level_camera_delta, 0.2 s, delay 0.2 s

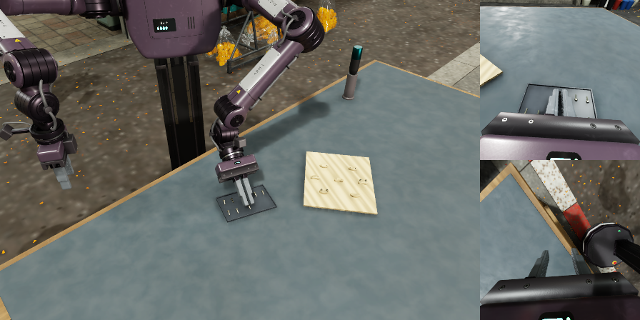R -426 617 686, 0 100 0, -23 0 97, 44. L 17 749 732, 31 58 -75, -92 0 -39, 6. Base. Camera 772, 0 64 77, 100 1 0

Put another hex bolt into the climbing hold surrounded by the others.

R500500500 L500499501500500500515 B500500500
